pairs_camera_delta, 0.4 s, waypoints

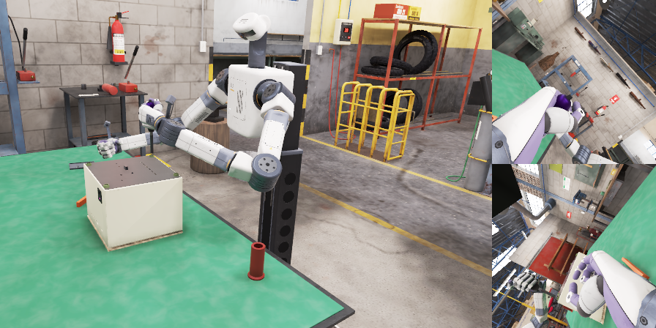R -519 -86 1577, 77 -7 -63, -60 22 -76, 0, tips 18 36 106, 18 58 108, 6 43 74, -10 41 66, -21 39 59. L -326 -213 1426, 5 -42 90, 98 17 2, 0, tips 35 -64 103, 20 -37 69, 5 -36 69, -9 -32 64, -22 -30 62. Base. Camera 655, 5 -94 -32

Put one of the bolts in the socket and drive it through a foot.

R: position x=+0 y=+0 z=+0 grip=+1 thumb thumb_x=+0 thumb_y=+0 thumb_z=+0 index index_x=+0 index_y=+0 index_z=+0 middle middle_x=+0 middle_y=+0 middle_z=+0 little little_x=+0 little_y=+0 little_z=+0 | L: position x=-1 y=+0 z=+1 rotation rx=-0.3 ry=+0.0 rz=+0.0 thumb thumb_x=-2 thumb_y=-2 thumb_z=-1 index index_x=+1 index_y=-8 index_z=-10 middle middle_x=+0 middle_y=-10 middle_z=-11 ring ring_x=-1 ring_y=-11 ring_z=-13 little little_x=-1 little_y=-10 little_z=-15 | base forward=+0 left=+0 turn_left=+0.0
